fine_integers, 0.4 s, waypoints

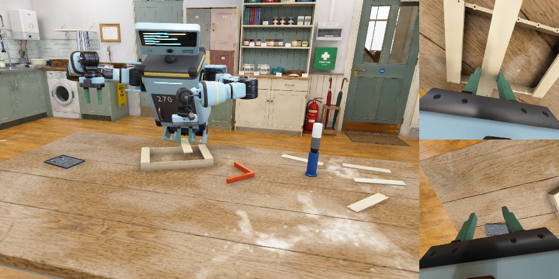R 451 -291 232, 0 0 -100, 0 100 0, 56. L 500 204 88, 0 -1 -100, 43 -90 0, 36. Base. Camera 1670 596 491, -93 -22 -31, -23 97 2
45063,-29117,23188,-20,31412,-26,5617,50017,20352,8767,30610,6851,-39,3616,0,0,0

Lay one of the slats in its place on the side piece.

45069,-29096,23176,-25,31414,-14,5617,49668,20302,7330,30607,6849,-36,34,0,0,0
